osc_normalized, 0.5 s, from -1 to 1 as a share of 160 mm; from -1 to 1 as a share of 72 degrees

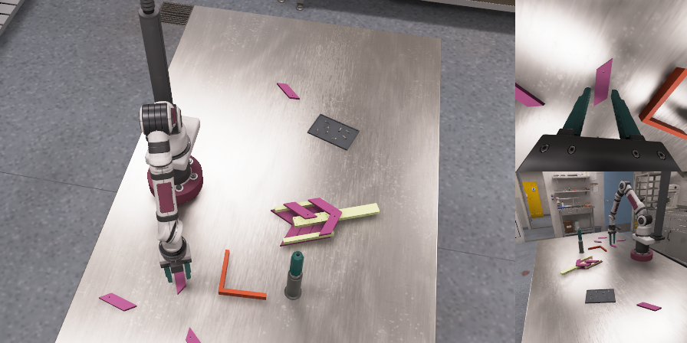R 104 -328 30, 0 0 -100, 91 41 0, 39. Camera 445 -1022 1514, -11 59 -80, 98 19 1

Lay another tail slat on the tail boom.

[0.009, 0.009, -0.082, 0.000, 0.000, 0.000, 0.15]
